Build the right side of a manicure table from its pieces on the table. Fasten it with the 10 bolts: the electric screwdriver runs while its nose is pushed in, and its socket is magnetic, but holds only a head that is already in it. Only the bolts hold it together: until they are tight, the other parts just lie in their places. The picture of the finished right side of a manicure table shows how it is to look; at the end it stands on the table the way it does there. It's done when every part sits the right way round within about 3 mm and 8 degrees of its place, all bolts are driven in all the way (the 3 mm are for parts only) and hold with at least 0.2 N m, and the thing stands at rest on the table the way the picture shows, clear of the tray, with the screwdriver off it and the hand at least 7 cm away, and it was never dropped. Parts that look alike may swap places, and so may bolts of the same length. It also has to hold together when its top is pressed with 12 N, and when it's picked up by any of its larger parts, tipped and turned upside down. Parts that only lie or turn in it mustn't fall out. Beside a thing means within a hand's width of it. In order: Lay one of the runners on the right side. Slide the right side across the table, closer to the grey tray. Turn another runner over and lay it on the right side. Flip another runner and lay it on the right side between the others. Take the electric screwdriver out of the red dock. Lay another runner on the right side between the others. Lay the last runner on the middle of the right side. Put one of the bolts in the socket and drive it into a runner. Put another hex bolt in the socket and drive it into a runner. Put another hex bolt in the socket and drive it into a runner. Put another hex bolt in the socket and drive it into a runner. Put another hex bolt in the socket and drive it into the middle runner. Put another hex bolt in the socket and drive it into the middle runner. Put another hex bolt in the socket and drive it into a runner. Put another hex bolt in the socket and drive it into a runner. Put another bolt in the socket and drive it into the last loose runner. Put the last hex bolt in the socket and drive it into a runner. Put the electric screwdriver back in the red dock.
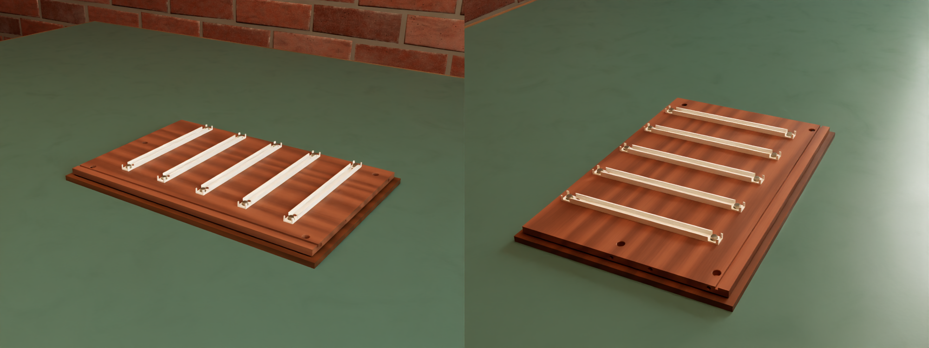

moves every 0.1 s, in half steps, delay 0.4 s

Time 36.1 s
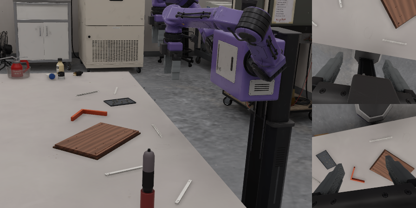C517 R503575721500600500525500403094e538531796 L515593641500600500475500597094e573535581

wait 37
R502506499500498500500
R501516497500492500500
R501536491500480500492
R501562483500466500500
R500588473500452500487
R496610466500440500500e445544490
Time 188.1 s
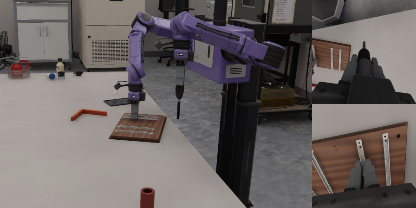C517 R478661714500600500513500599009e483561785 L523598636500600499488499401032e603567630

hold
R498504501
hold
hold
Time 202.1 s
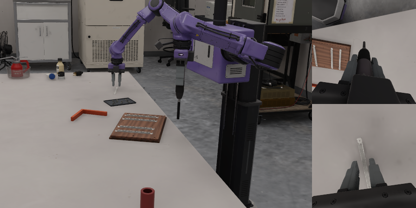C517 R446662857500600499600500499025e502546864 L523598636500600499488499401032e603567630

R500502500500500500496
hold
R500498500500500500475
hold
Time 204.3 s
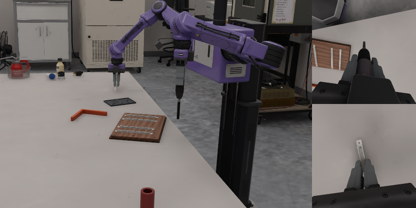C517 R447658854500600500600500495009e508546870 L523598636500600499488499401032e603567630

R547500376498544501500e463454421
R547498374498544501500
R548496372498544501500
R547498370497544499500
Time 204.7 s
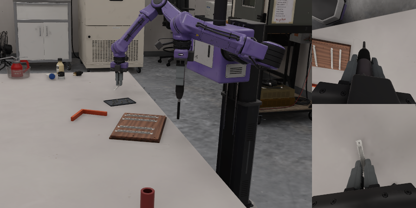C517 R453656838500600500597500476009e504538861 L523598636500600499488499401032e603567630

R547498370497544499500
R545498369498544501500e478472377
R545498369498544501500
R547500368498544501500
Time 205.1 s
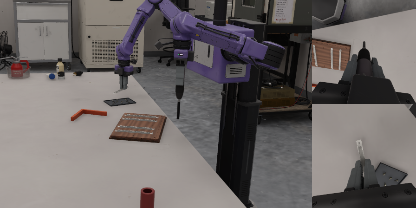C517 R461655817499600500588501452009e498530843 L523598636500600499488499401032e603567630

R547500368497544499500
R551498367497544499500
R551496369497544499500
R551494369498544501500
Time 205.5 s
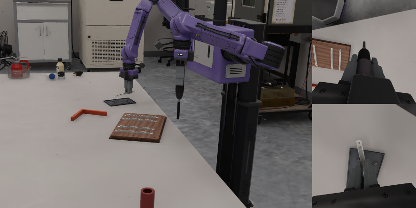C517 R469655795499600500572501431009e495525821 L523598636500600499488499401032e603567630

R547494370498542501500
R543496369498542501500
R539500369497540499500e529518413
R530502369497538499500
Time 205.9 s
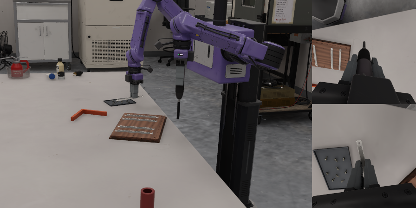C517 R478655773500600501552501414009e499524800 L523598636500600499488499401032e603567630

R522500369498536501500
R513498366498532501500e520534431
R508496365498530501500e504542444
R504496365497530499500e484552457
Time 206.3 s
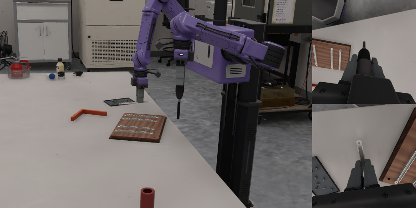C517 R485654752500600501529501404009e505526784 L523598636500600499488499401032e603567630

R498496366498530501500e476560463
R497498371498528501500e474570464
R498502379498526501500e477576465
R498510400498522501500e481574466
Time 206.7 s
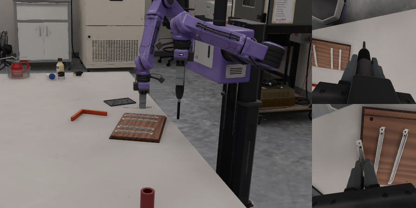C517 R488654729500600501511501401009e507533774 L523598636500600499488499401032e603567630

R498518425498518501500e485566471
R498524454e488552481
R499524477499506503500
R499520490e489526497
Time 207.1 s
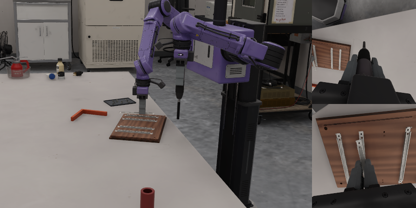C517 R488654708500600501494501400009e503545767 L523598636500600499488499401032e603568630

R497512497
hold
hold
hold
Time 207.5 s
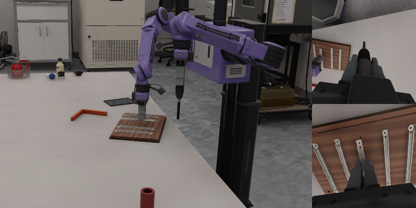C517 R488658700500600501488501401009e501552765 L523598636500600499488499401032e603567630

hold
hold
hold
hold
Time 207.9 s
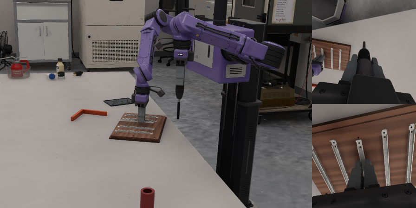C517 R487659700499600500487500401009e500553765 L523598636500600499488499401032e603567630

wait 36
R503500501
R504502501e495506504
R506506500
R510510499e491514505
R511512501
R511512501e489514504
R506510500
R504510499e489516505
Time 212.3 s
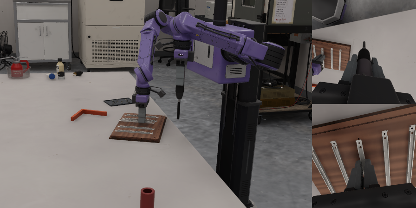C517 R488660699499600500487500401009e500554765 L523598636500600499488499401032e603568630

R500510500
R500508500e487516506
R500508500
hold
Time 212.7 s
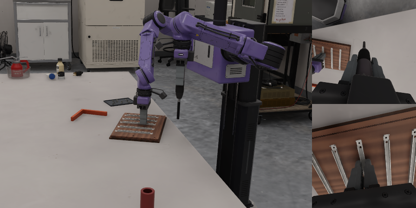C517 R489662699499600501487500401009e498557766 L523598636500600499488499401032e603567630

hold
hold
hold
hold
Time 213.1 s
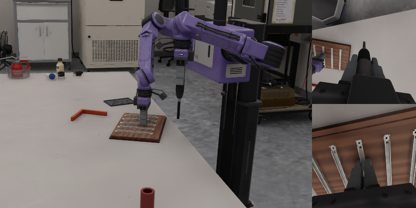C517 R489662699499600500488500401009e496558767 L523598636500600499488499401032e603567630

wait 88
R500508500499500498514 L498498501
R500506500499500498513 L495498510500506500500
R498502501500500500504e494508506 L488498523500512500500
R498500501 L477498547500526500500
R498496501 L468498571500540500500
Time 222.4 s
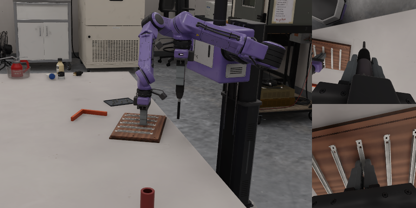C517 R489663699499600500488500401020e496558767 L523598636500600499488499401032e603567630

R498484501 L456496595500554500500
R499468504500498500500 L449494610500560500500
R496452514500490500500 L446492622500566500500
R491448530500478500503 L445490626500568500500
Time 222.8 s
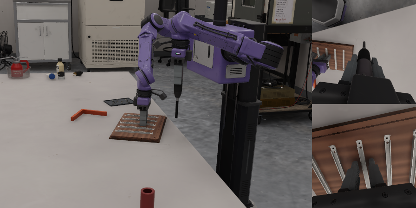C517 R489663699499600500488500401024e495559768 L520598642500600499476499403032e600566630

R479460553500456500500e468468558 L445492626500568500500
R468476577500432500493 L445492626503568501500
R456490600501412497500 L445492624503568501500
R448496615502398499500e440498615 L445492626503568501500e397480540
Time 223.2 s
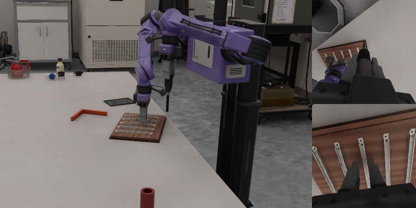C517 R489656701499600500493500400027e495554771 L511597661500600499442499418032e587561631

R447500626502390499500 L445492626500568500500
R448502629500388500497 L441492627500568500500
R448502629500386500507e461520638 L441492625500568500500
R448502627502388499500 L439494626501568502500
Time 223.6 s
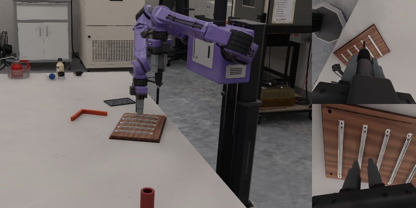C517 R482653716499600500537500407020e486551785 L501596682500600499415499447032e570556636

R447504626502386499500 L441494625503568501500
R447504626503388501496e493534632 L443496627503568501500
R447504626503386501500 L443494627501568502500
R445504626503388501500 L445494626501568502500
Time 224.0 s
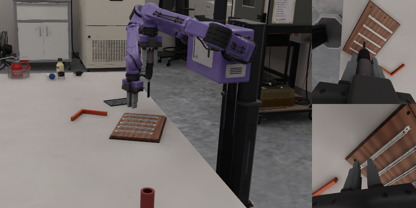C517 R473653737500600499586500450017e478553809 L491595703500600499401500484032e552552647

R445504626502386499500e526538622 L450496621501564502500
R447502626502388499497 L454498607501558502500
R456506614500396500507 L463500583501546502500
R462510600500410500500 L472500559501532502500
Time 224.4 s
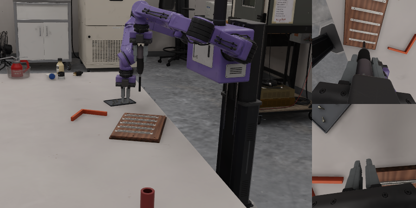C517 R463654758500600499599501514013e478559831 L481595724500600500403500523032e538549663

R473522575503432501500 L485502532501518502500
R480530550503454501500 L492504513
R489534526503474501500
R497530509
